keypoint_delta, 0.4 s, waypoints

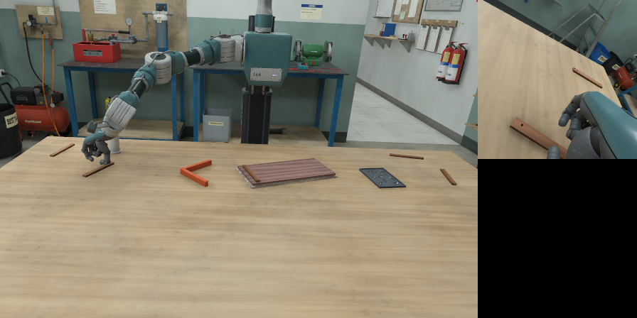R -458 503 1122, -2 100 1, -90 -3 43, 17, tips 17 24 106, 17 70 108, 6 44 74, -10 40 66, -21 39 60. Base. Camera 527, 2 38 92, 100 -4 0

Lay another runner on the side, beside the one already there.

R505514500488500506514501493t501511496i502488495m500500497r500500497l501500497 B500500500
